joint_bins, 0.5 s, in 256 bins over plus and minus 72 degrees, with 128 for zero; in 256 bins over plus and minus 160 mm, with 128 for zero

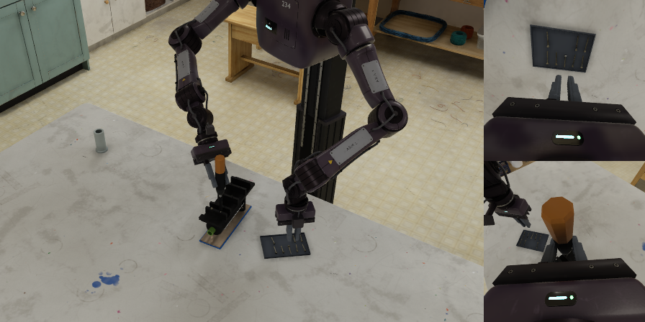R joints 56 12 -81 74 -33 -8 54, 516 191 236, 20 74 -64, 97 -25 0, 28. L joints 7 51 -22 83 -72 -36 147, 389 391 85, 0 -1 -100, -87 49 0, 12. Torso joints 890. Base. Camera 1302 1258 1332, -50 -62 -61, -78 62 1

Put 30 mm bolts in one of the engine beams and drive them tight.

127 128 128 127 129 128 127 1 128 128 128 128 128 128 128 28 128 128 128 128
